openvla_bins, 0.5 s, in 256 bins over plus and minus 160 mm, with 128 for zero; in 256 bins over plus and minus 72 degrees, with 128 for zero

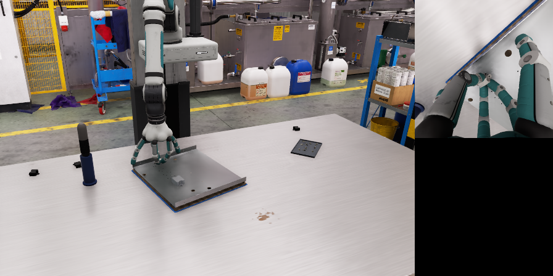R -177 77 1333, 1 90 43, 50 37 -79, 12, tips 0 -11 146, 89 -29 145, 9 12 146, -10 13 145, -90 -28 145. Base. Camera 650, 0 -91 -40

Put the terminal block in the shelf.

127 133 131 128 128 129 0 128 128 128 128 128 128 128 128 128 128 129 129 128 128 128 128 128 128
